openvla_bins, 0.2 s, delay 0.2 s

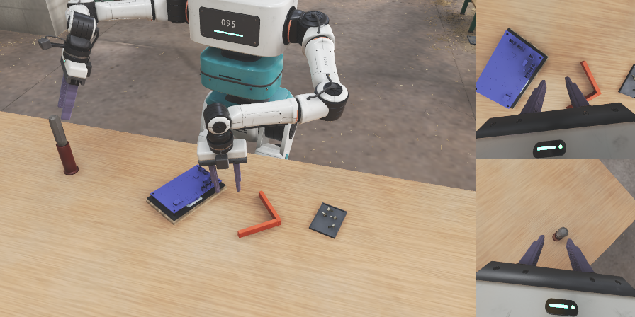R -510 -144 1188, -38 80 47, -43 -60 68, 58. L -30 82 1181, 8 70 71, 100 -7 -5, 50. Base. Camera 893, 1 -77 -64

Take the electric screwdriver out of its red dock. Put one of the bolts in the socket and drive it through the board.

116 128 129 124 134 138 116 166 137 120 120 84 90 20 128 128 128
